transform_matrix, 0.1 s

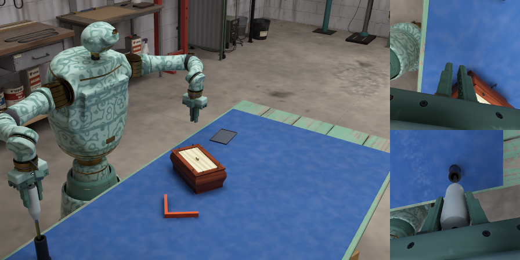R 457 -651 255, 0 0 -100, -1 -100 0, 37. L 447 272 174, 0 0 -100, 100 0 0, 11. Base. Camera 1492 -1323 1087, -49 75 -45, 83 56 2
right matrix: 1.000 -0.011 -0.002 0.457 -0.011 -1.000 0.004 -0.651 -0.002 -0.004 -1.000 0.255; gripper: 0.037
left matrix: 0.003 1.000 -0.004 0.447 1.000 -0.003 0.001 0.272 0.001 -0.004 -1.000 0.174; gripper: 0.011
base: 0.000 0.000 0.000

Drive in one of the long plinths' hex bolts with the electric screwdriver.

right matrix: 1.000 -0.010 -0.003 0.458 -0.010 -1.000 0.002 -0.650 -0.003 -0.002 -1.000 0.281; gripper: 0.027
left matrix: 0.003 1.000 -0.005 0.447 1.000 -0.003 0.000 0.272 -0.001 -0.005 -1.000 0.173
